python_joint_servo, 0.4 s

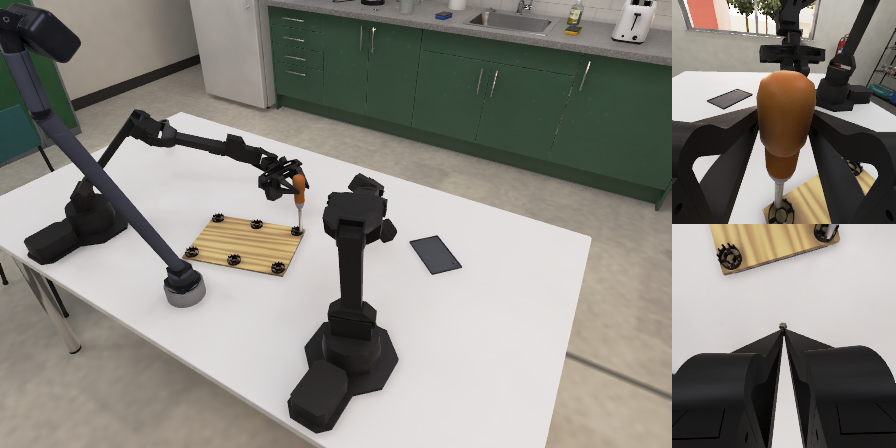R joints 20 -13 130 29 59 91, 297 -295 873, -3 43 -90, 100 8 0, 2. L joints 49 43 66 95 53 72, 364 -129 934, -22 -97 -14, -98 22 2, 37. Camera -491 -757 1633, 68 40 -62, 52 -86 0
right.servo_j([0.345, -0.223, 2.265, 0.502, 1.034, 1.586])
right.gripper.move(0.002)
left.servo_j([0.858, 0.758, 1.156, 1.650, 0.922, 1.263])
left.gripper.move(0.037)

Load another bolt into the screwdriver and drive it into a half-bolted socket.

right.gripper.move(0.000)
left.servo_j([0.862, 0.758, 1.138, 1.613, 0.916, 1.298])
left.gripper.move(0.032)
